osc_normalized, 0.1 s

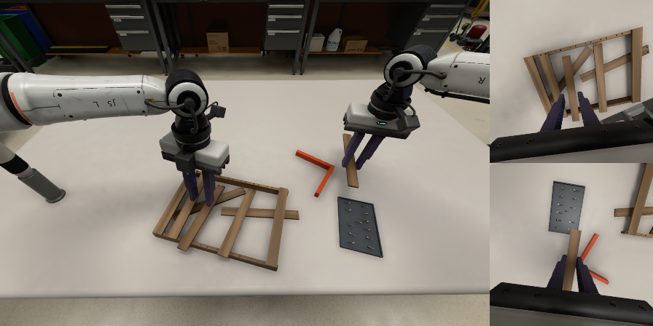R 516 -297 93, 0 0 -100, 26 97 0, 24. L 411 106 83, -13 5 -99, -35 -94 0, 33. Base. Head 0 48. Camera 149 0 501, 67 0 -74, 0 -100 0

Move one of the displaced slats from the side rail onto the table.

[0.000, 0.000, 0.000, 0.000, 0.000, 0.000, 1.00, -0.003, 0.000, -0.012, 0.000, 0.000, 0.000, 0.49, 0.000, 0.000, 0.000, 0.000, 0.000]
